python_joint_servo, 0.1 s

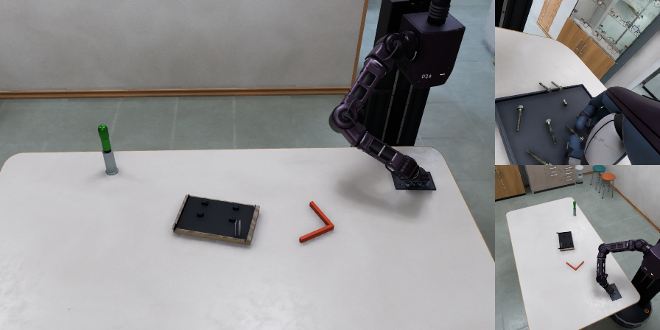R joints 42 49 -78 97 101 -57 -73, 329 -109 3, -14 5 -99, -26 96 8, 2, tips 15 29 91, 16 50 91, 5 37 62, -8 34 55, -18 33 50. Torso joints 686. Base. Camera 1550 -1028 1328, -73 17 -66, 22 97 1
arm.servo_j([0.736, 0.859, -1.368, 1.701, 1.759, -0.989, -1.277])
arm.gripper.move(0.002)
arm.move_thumb(0.015, 0.029, 0.091)
arm.move_index(0.016, 0.050, 0.091)
arm.move_middle(0.005, 0.037, 0.062)
arm.move_ring(-0.008, 0.034, 0.055)
arm.move_little(-0.018, 0.033, 0.050)
torso.move(0.686)
base.move(0.000, 0.000, 0.000)

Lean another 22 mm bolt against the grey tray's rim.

arm.servo_j([0.734, 0.865, -1.365, 1.698, 1.764, -0.992, -1.288])
arm.move_ring(-0.008, 0.034, 0.056)
